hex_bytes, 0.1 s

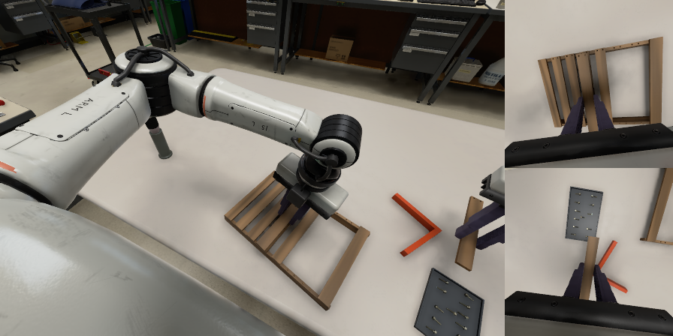R 469 422 181, 0 100 0, -74 0 67, 24. L 89 447 249, -12 99 10, 73 16 -66, 24. Base. Head 27 48. Camera 516, 0 74 67, 100 0 0

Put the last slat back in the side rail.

800800800800800800FFF81F8F77D882B7FB7FFFFF800800800800800
